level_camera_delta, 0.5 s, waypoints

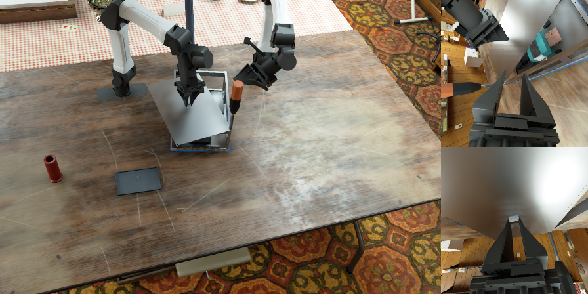R -11 1171 1138, 19 88 -45, 91 2 41, 17. L 162 1106 1209, -73 56 -40, 34 80 50, 34. Camera 2071, 7 78 63, 100 -9 0

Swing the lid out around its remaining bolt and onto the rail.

R500500500500500500490 L497492490463514491500
